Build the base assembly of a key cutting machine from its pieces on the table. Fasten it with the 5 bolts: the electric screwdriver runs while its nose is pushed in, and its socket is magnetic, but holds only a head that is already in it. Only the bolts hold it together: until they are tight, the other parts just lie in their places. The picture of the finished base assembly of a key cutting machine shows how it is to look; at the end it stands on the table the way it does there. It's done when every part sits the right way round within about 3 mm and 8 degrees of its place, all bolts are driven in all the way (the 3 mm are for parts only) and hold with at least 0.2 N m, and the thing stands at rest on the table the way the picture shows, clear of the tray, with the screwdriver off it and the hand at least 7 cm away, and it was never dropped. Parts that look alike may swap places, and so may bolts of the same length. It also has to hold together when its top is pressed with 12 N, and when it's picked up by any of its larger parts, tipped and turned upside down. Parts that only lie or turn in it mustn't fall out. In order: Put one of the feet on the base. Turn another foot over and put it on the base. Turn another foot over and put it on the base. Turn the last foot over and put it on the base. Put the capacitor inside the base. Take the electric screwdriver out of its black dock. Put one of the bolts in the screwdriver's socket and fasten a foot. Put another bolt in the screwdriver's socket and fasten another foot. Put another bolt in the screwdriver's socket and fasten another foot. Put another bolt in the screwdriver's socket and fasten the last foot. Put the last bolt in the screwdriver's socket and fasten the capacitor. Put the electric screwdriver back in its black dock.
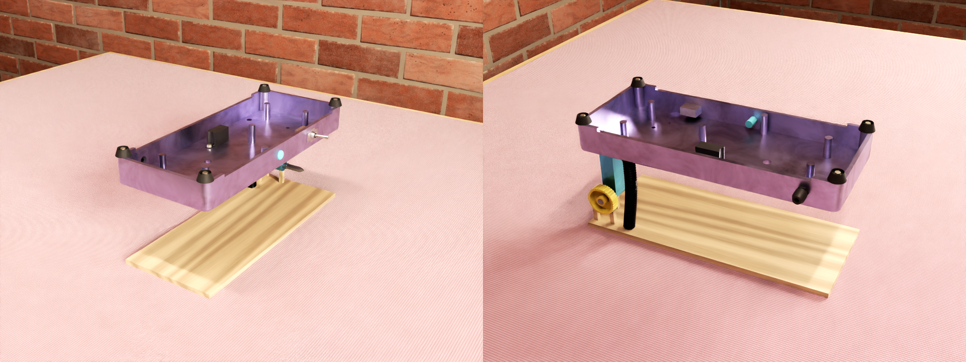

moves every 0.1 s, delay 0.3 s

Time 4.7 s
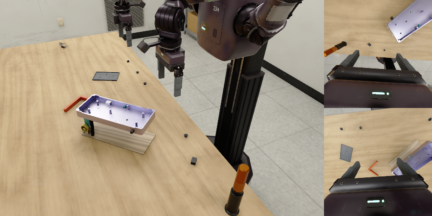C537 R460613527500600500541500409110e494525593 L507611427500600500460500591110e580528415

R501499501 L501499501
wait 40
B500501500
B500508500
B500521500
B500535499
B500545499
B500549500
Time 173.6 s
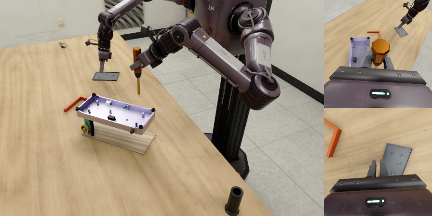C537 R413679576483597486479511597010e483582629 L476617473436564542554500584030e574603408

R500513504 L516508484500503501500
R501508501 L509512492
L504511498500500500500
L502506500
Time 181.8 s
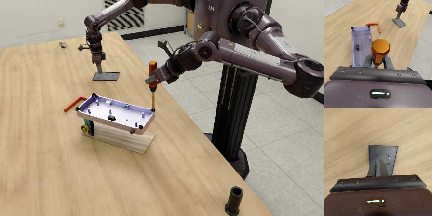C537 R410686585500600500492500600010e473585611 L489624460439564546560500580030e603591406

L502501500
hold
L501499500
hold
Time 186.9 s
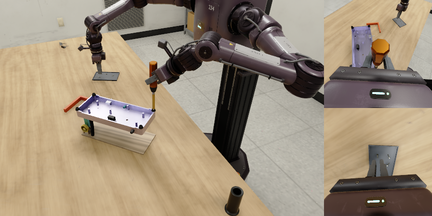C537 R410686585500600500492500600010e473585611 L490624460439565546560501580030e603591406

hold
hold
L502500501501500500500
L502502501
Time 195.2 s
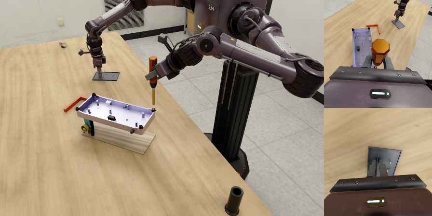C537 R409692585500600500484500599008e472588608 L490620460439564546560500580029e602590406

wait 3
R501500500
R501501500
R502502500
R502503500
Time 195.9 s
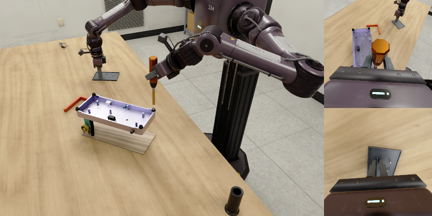C537 R409692585500600500484500599008e472588608 L490619460439564546560500580029e602590406

R501503500
R501503500
R502503501
R502504501
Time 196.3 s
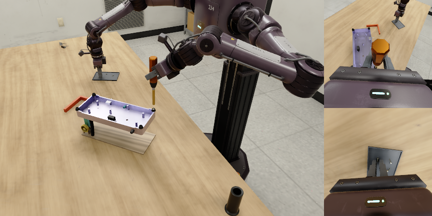C537 R410693585500600500484500599008e472589607 L490619460439564546560500580029e602590406

R501499500
hold
hold
hold
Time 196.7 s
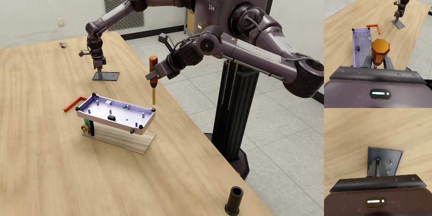C537 R410694585500600500484500599008e472589607 L490619460439564546560500580029e602590406

hold
hold
hold
R502499501499500500492
hold
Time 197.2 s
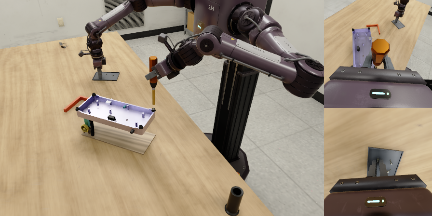C537 R409694585500600500484500599008e472589607 L490619460439564546560500580029e602590406

hold
hold
hold
hold
hold
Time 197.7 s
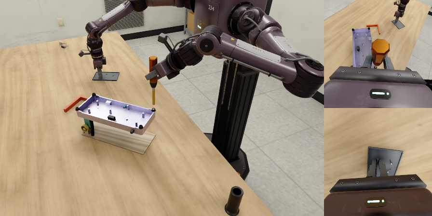C537 R410694585500600499484501599002e472589608 L490619460439564546560500580029e602590406

hold
hold
hold
hold
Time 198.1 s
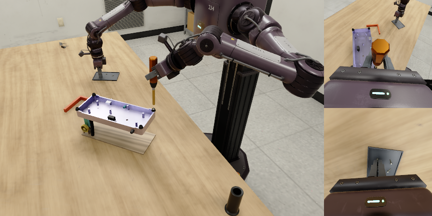C537 R410694585500600499484501599001e472589608 L490620460439564546560500580029e602590406

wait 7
R501497500 L501497501
R501492500 L499492504500499500500
R502485497499499502500 L495484508
R506479490496496505500 L489475513500498500500
R511478480491492510500 L483470519500496500500
R516484469486488516500e527499546 L477470526500495500500e442507501
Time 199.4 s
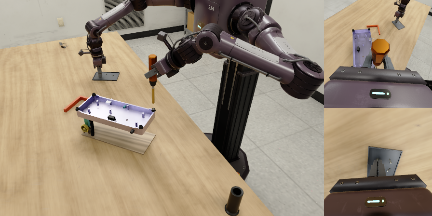C537 R409691584499600499484501599001e472588608 L489617461439564546560500580029e601591406

R519488461483485521500 L473475531500496501500e442493502
R520489457481484522500 L471484533500496501500e447486505
R522489454480484522500 L470490534500496500500e450483509
R523488453480484523500 L470495534500496500500
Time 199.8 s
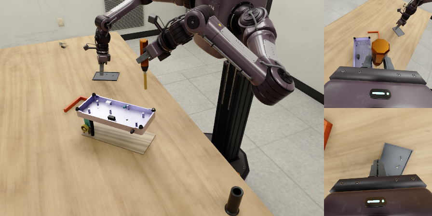C537 R416683571478595479465512593001e484585629 L478605472436564542554500584029e575595406

R524489454480483523500 L470498534500495501500e452493519
R525490455481483523500 L469499534500495501500
R525490456480484523500 L469500534500496500500
R526489457480484523500 L470503534501496500500
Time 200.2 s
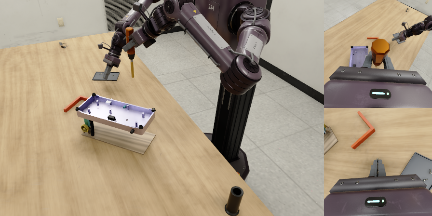C537 R424679553459577450441520578001e492586638 L466602486434565538550500587029e558590410

R527488458481483523500 L471508532501495501500
R527488458481483523500e485527477 L473517527500495501500
R525489460483486520500 L477527523501496500500
R517490464488490515500 L481536519501496500500
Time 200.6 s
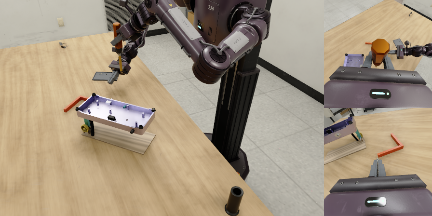C537 R434674534455542422418515555001e494591638 L451604502431565533544500590029e539588421

R509491471493494509500 L486538514501496501500
R503492480497497504500 L492534509500497501500
R500495488 L497527505
R500497494500499501500 L500520502501499500500
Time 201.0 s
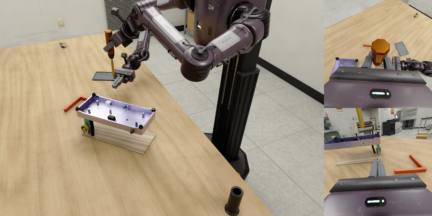C537 R442668516464512408407501537001e488604627 L440619513429564528537500593029e529594432

L502513500
R501500500500500500500 L502506499
L502500499
R502499500
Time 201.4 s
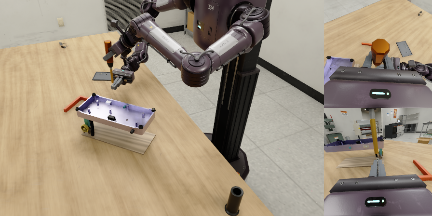C537 R442667513465510407406500535001e487604625 L439629515428564527536500593029e530600434

hold
hold
R501499499
hold
L501500500
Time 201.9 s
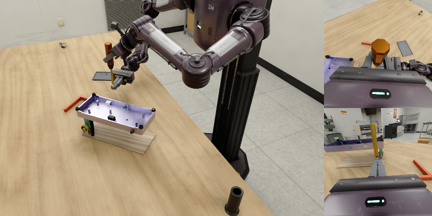C537 R442667513465510407406500535001e487604625 L439629515429564527536500593029e530600434

L500501500
L501501500
L502501500
hold
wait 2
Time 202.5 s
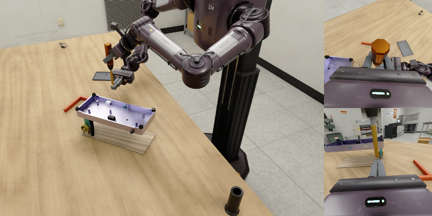C537 R441667513465510407406500535001e487604625 L438630515429564527536500593029e530600434

hold
L502499500
L502502499
L502504499
L501505499
L502506499
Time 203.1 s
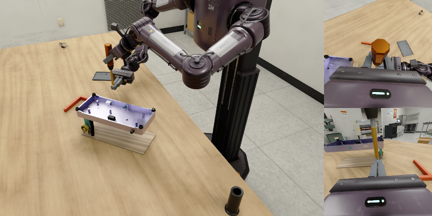C537 R442667513465510407406500535001e487604625 L438631515429564527536500593029e531601434

L502505500
L502503500
R501495499 L502503500
L502504500
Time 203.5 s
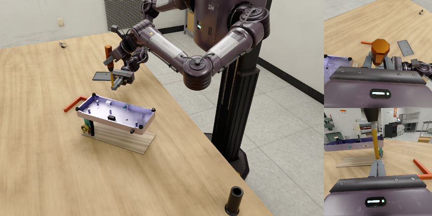C537 R442668513465511407406500535001e487604625 L438633515428564527535500594029e531602433

hold
L502504499
hold
L502504500
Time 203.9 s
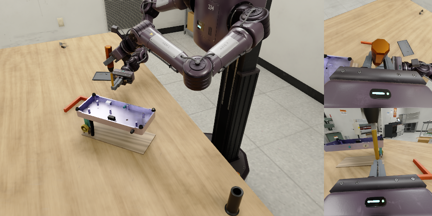C537 R442668513465511407407500536001e487604625 L438633515428564528535499593029e531602433

hold
hold
L502504500
hold
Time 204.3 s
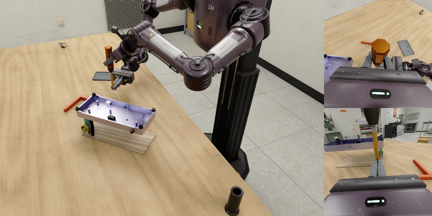C537 R442668513465511407407500536002e487604625 L438634515428564527535500594029e531602433

hold
hold
hold
hold
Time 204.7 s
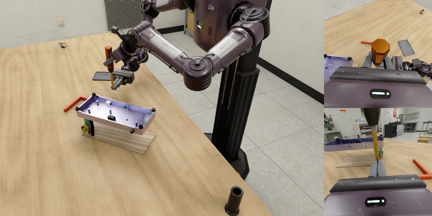C537 R442668513465511407407500536002e487604625 L438634515428564527535500594029e531602433

hold
hold
R501497499499500501515
R501497499499500501510
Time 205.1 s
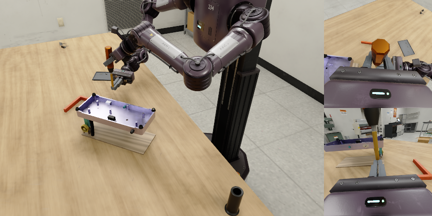C537 R442668513465511407407500536002e487604625 L438634515428564527535500594029e531602433

hold
hold
hold
hold
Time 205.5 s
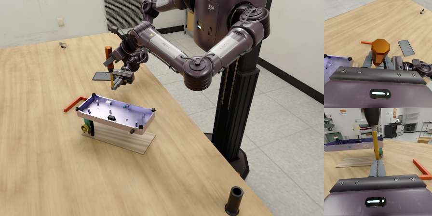C537 R441668513464511407407499536002e487605625 L438634515428564527535500594029e531602433

hold
hold
hold
hold
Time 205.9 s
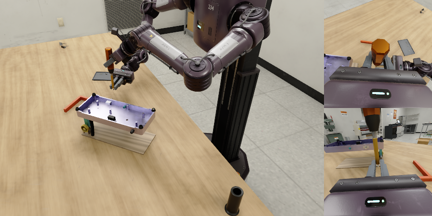C537 R441667513465510407407499535012e487605625 L438635515428564528536500593029e532603433

hold
L502498499
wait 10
R503500504 L502494499
R505502511500500499500 L502488498
R505504520501502493500 L503483496
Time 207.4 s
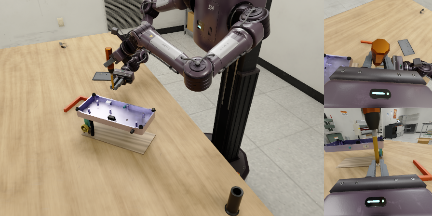C537 R441667513465510407407499535012e487605625 L438635515428564527536500593029e532603433

R504505527501504484500 L505482494499499500500
R501505528501506474500 L508480486500497500500
R497505525501508464500 L514480475500496500500
R494504524501511459500 L518479464500495500500
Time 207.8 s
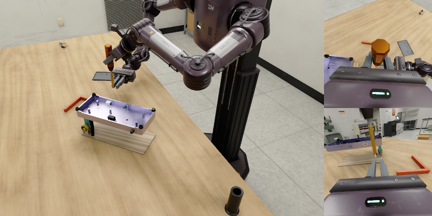C537 R443669520464514408408507538012e488603628 L439630514428564527535500594029e531601433

R493504524501514459503 L520479458500494500500e520490477
R493504524502516460500 L521479456500493500500
R494504525502518460500 L521480456500493500500
R493504526503521462500 L521482456500493500500
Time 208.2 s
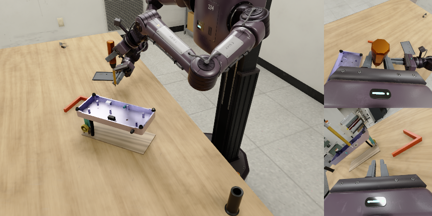C537 R440672533464538415437558552012e495592638 L446621499427565521528500596029e538597425

R494504526503522463503 L521483456500493500500
R494504526503524464495 L523486455500493500500e531491479
R493504527504527466500 L524490453500493500500
R494504526505529468500 L524494453499493500500
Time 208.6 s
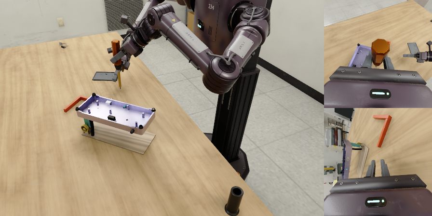C537 R437674544469560427498577564015e499586642 L454613480425565513517500598029e549593415

R494504526506531470505 L523498454500493500500
R493504526507532471500e489497492 L523503454500493500500
R492503526507534473500 L523504453500493501500
R493502526508535476500 L522503453500493501500
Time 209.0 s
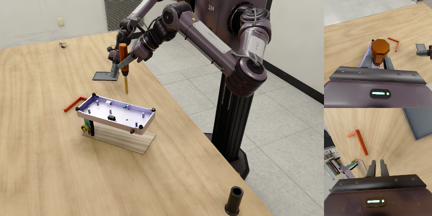C537 R434676555474577441554562557010e499585643 L463610462424565506508500600029e562591408

R495502527509536478500 L522504454500494500500
R494502527510538480500 L519507463500495500500
R494503527510539482500 L514513474500496500500
R492502527511539485500e482502483 L508515485499497500500
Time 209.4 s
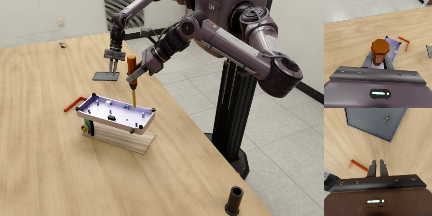C537 R431677568483592465596523515010e494585639 L474613438424564497496500600029e589587404

R492502528512540487500 L504514493e508499501
R494505525512536489500 L502509498500500500500
R498510520510530491500
R500514513507520495500 L502500501
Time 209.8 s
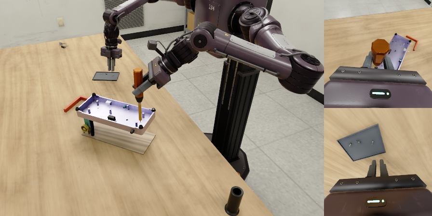C537 R428678579491598485593503464010e489586635 L477618430424564494492501600029e597586404

R500514506504509498500
R500509502
R500503500
hold
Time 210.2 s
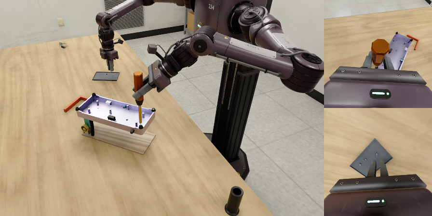C537 R426684587500600500572500431010e482588627 L477620430424564494492500600029e599585404

hold
hold
hold
hold
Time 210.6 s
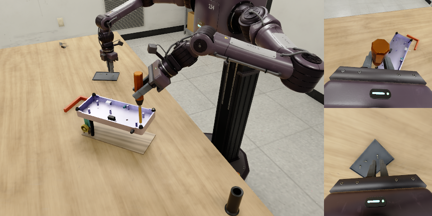C537 R426685587500600500572500431010e482588626 L477620430424564494492500600029e599585404

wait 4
L501499500
L501502501
L501503503
L501501502
hold
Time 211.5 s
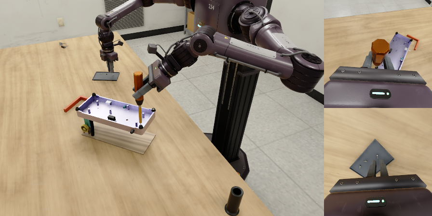C537 R426685587500600500572500431010e482588626 L477620430424564494492500600029e599585404

hold
hold
hold
hold
hold
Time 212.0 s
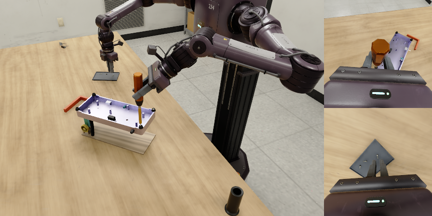C537 R426685587500600500572500431010e482588626 L477621431424564494492500600029e598586404

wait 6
L502500501
hold
L501500500
L501500500
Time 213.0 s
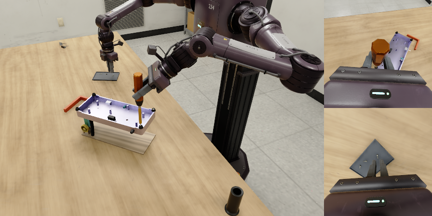C537 R426685587500600500572500431010e482588626 L477621430424564494492500600029e599586404

hold
hold
L502499500
L502500500
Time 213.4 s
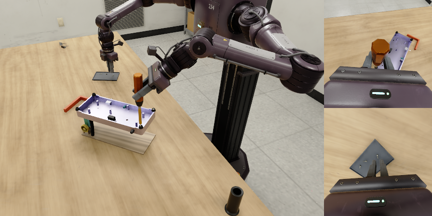C537 R426685587500600500572500431010e482588626 L477622431424564494492500600029e599586404

hold
L501499501
L501499501
L501500500
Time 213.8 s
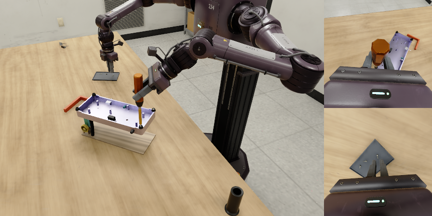C537 R426685587500600500572500431010e482588626 L477623431424564494492500600029e599586405

L502500500
hold
hold
hold
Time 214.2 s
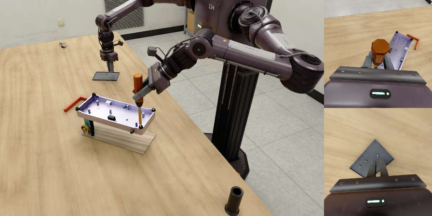C537 R426685587500600500572500431010e482588626 L477623431424564494492500600029e599586404

hold
hold
hold
hold
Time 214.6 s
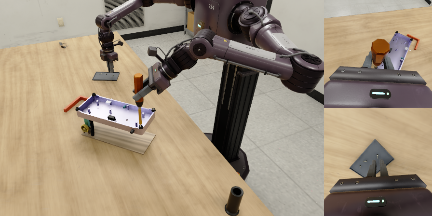C537 R426685587500600500572500431010e482588626 L477623431423564494492500600029e599586405

hold
hold
hold
hold
L501501500
hold
L501502500
hold
L501502500
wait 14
L501499500
L501497500
L501496500
hold
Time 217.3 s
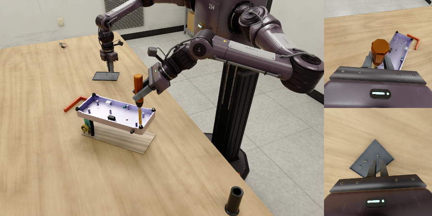C537 R426685587500600500572500431010e482588626 L477623431424564494492500600029e599586405

hold
hold
L502498500
L502499500
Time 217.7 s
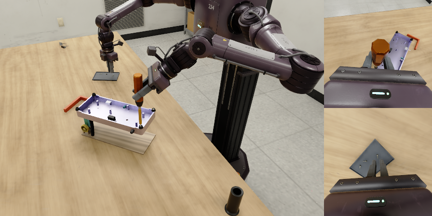C537 R426685587500600500572500431010e482588626 L477622431424565494492500600029e598586404

hold
L501500500
L501500500
L502500500
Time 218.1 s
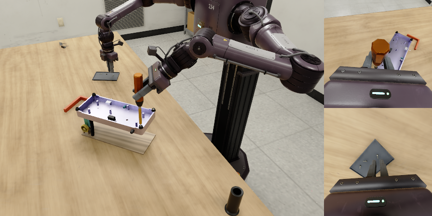C537 R426685587500600500572500431010e482588626 L477622431424564494492500600029e599586404

L502500500
hold
hold
L501501500
